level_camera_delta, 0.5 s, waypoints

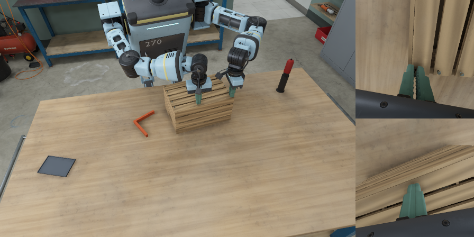R 67 759 826, 0 100 0, -99 0 -15, 0. L 233 753 866, 0 100 -1, -14 1 99, 6. Base. Camera 931, -3 73 69, 100 4 0

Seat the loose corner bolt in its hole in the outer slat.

R499511500501500501500 L501498499500500500494 B500500500
